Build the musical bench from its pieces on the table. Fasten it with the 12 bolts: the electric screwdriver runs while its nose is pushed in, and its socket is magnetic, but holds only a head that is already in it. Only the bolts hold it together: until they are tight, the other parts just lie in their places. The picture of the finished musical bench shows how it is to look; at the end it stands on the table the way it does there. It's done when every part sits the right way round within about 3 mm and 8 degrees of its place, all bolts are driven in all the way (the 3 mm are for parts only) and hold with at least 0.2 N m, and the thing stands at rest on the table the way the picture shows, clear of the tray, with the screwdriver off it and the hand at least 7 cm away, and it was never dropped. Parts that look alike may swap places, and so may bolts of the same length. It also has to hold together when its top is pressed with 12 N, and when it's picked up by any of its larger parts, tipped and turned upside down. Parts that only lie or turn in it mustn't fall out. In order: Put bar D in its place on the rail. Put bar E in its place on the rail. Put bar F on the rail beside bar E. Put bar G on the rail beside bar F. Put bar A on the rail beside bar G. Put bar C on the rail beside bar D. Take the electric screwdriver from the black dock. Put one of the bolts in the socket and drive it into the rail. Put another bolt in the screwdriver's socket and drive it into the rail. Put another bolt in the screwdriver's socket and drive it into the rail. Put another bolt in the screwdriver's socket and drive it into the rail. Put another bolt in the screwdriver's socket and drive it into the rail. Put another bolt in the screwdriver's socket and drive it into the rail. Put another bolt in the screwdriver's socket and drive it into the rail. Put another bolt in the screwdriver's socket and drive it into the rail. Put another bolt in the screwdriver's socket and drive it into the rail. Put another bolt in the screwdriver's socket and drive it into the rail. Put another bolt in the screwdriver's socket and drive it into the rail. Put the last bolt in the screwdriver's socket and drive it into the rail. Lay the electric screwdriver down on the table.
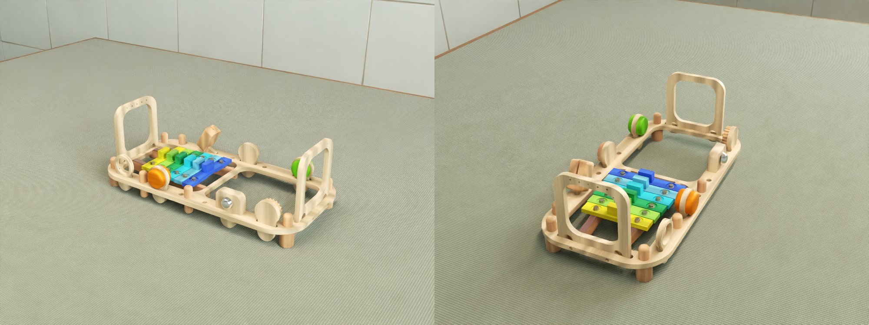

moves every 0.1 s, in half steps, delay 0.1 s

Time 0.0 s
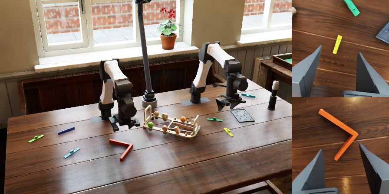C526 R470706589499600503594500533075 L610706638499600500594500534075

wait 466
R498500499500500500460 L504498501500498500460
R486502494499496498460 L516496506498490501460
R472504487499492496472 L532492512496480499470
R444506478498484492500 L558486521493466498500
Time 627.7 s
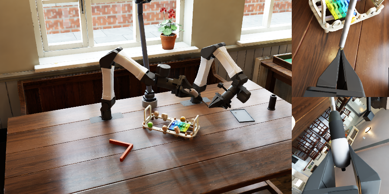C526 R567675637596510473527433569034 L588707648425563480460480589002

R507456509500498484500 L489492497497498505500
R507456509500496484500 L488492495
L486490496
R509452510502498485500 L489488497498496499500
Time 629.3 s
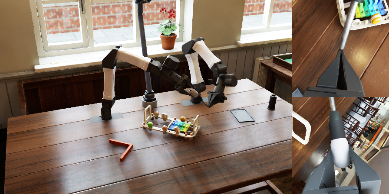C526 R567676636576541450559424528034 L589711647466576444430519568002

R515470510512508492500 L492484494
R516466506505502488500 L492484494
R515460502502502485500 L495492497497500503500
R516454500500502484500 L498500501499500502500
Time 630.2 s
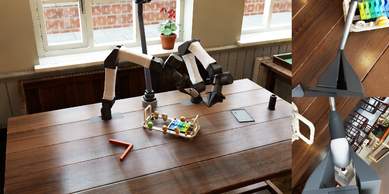C526 R567676635573545448562425522034 L589711648470573439427523564002

L507512504504496499500
hold
hold
hold
hold
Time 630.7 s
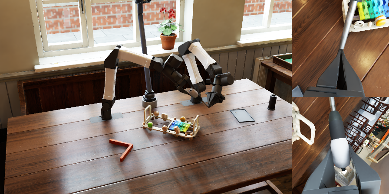C526 R567676635573545448562425522034 L589712648469573439427523564002

hold
hold
hold
hold
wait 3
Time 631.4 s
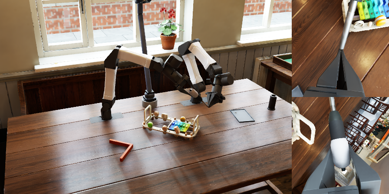C526 R567676635573545448562425522034 L589712648469573439427523564002

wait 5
R515444494 L505508503504498499515
R515450494499502480500 L499506502502500499509
R513454496499502482500 L496502501500502500500
L498502501
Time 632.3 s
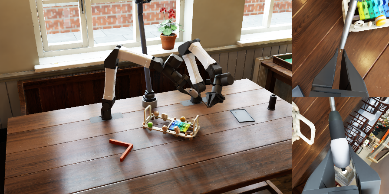C526 R567677635573545448562425522034 L589712648469573439427523565011

L500500500
L503494503499498498500
L506490507
L510484512
R513448494 L520486519501502498500
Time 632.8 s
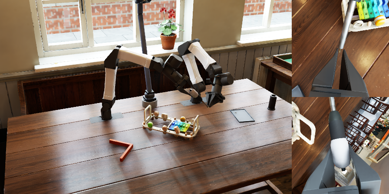C526 R567677635573545448562425522034 L589711649470573439427523564011

R508438492499500480500 L528492527504508493500
R507432490495496483500 L540500531508518483500
R509428487489490491500 L550510532513528472500
R515424486481482499500 L558518530516536462500
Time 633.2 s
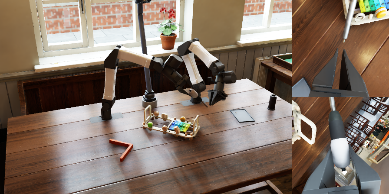C526 R566677635573546449563426522034 L593710652470576442430524567011

R523424485473472507500 L563526526519544457500
R529430484467464515500 L568532527523550456500
R529440484462456521500 L573532530526554458500
R525448485461452525500 L576530535527556461500
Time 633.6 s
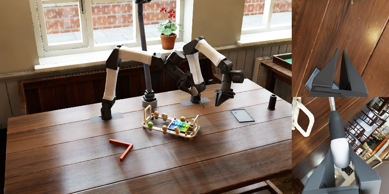C526 R567673633573552456568442545034 L604714658478589461460529587011

R521452486461450525500 L580526540528558467500
R519454484463448523500 L583524545529560471500
R515458486462446521500 L587524551530562475500
R510468485464446518500 L583524552531560479500
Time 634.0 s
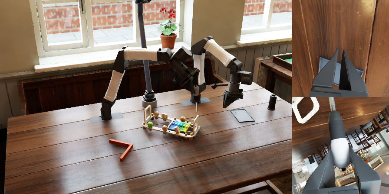C526 R569672631572560467561466572034 L615718665484597481493519598011

R508482485466450513500 L578526549529558484500
R508496485473460507500 L565526540526550489500
R508504485480470501500 L554528529518538491500
R506502486486482496500 L538528518513524494500
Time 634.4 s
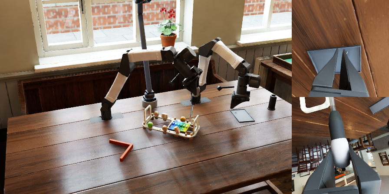C526 R568675629570568478538491592034 L629723674492600504532499595011

R508506485 L520526511508514498500
R507502488493496490500 L508520506
R507486490
R510470493
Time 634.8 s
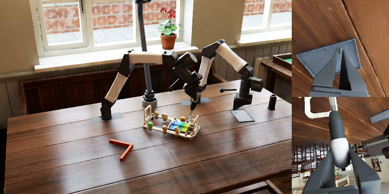C526 R568682627569570480532494594034 L632726676494599509539494592011

hold
hold
hold
hold
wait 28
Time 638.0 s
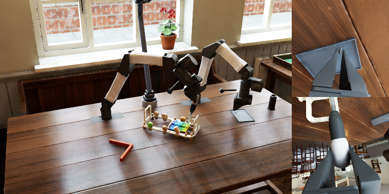C526 R568683627569570480532495594034 L632726676494599509539494592011

L501504502500500500497
R512452499 L504504501500500500507
R513450503496500485500 L506504500500498500497
R513448503 L508506500500496500497
R513444503 L510508499
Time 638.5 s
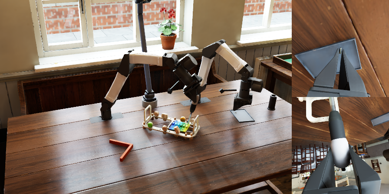C526 R568683628569570481532494594034 L633727676494599509539494592000

R514450498493500483500 L506512500
R512458490 L502518501500498500500
R511462489 L501520502
R510464493 L499520502
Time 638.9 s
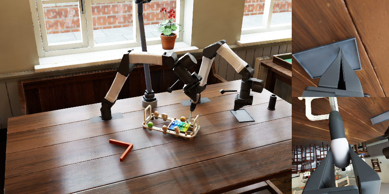C526 R568682628570569480532495594034 L634729676494599508538494592000

R509462493 L504512501
L510506497500500500500
L511504495
L511502495
